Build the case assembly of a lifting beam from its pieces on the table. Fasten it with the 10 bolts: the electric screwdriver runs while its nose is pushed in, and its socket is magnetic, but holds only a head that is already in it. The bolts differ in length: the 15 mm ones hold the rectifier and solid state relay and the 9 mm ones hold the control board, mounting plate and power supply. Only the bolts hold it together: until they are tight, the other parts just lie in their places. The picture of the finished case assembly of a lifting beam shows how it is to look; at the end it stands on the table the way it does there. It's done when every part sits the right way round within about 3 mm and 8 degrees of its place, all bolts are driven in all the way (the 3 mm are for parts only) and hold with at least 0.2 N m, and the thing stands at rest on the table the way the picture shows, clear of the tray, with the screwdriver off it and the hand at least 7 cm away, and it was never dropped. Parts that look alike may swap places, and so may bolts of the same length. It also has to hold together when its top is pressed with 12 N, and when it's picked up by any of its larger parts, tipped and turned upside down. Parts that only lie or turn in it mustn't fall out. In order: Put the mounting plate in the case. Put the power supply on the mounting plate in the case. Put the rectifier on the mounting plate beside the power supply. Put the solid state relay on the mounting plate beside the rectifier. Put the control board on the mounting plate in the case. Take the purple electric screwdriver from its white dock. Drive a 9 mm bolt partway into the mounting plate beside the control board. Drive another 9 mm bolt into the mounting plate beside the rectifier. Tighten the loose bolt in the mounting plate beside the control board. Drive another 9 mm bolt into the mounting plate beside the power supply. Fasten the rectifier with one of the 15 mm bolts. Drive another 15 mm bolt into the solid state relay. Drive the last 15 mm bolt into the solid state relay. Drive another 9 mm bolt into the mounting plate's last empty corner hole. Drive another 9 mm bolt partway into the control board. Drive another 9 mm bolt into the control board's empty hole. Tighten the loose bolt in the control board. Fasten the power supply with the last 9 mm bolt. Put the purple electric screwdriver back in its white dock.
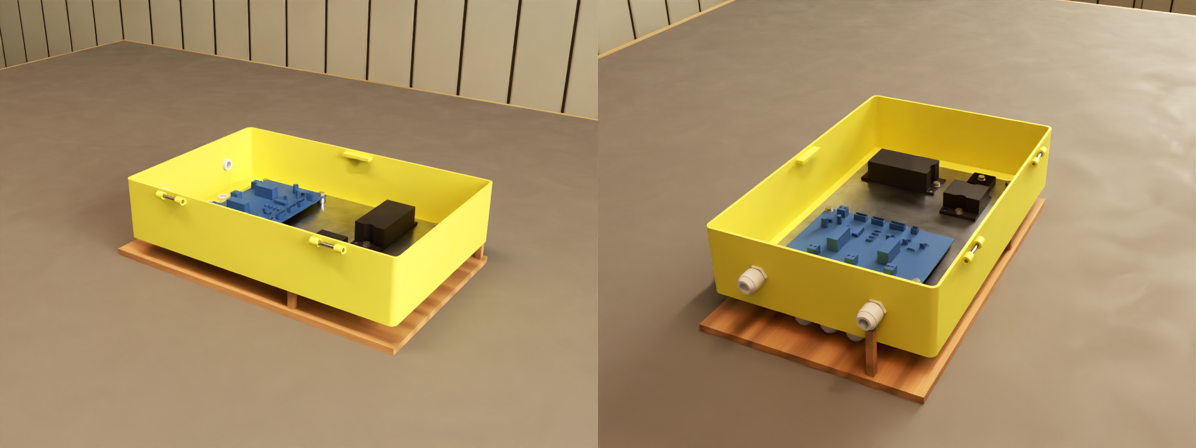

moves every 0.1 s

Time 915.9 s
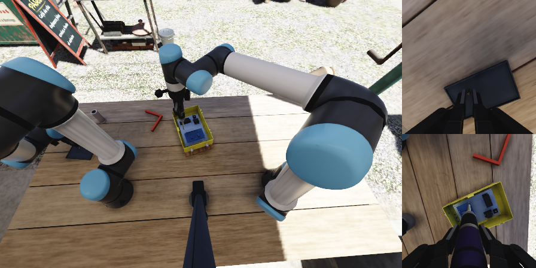C560 R475647367500600500508500600044 L314703348500600500587500452010

hold
L500500500
hold
hold
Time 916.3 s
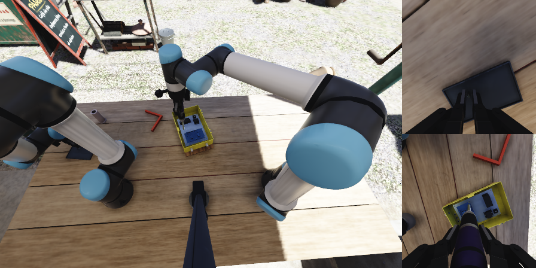C560 R474647367500600500508500600044 L314704348500600500588500452010

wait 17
L499502500
L499505500500498500500
L499507500
L500507500
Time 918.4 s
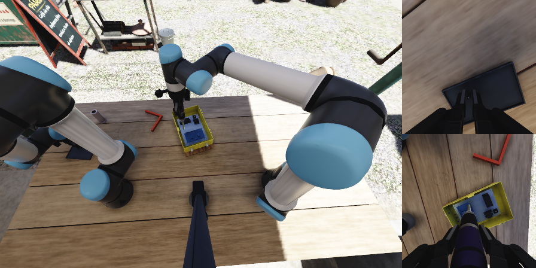C560 R474647367500600500508500600044 L314706348500600500588500453010

L500506500
L500504500
L500503500
L500503500
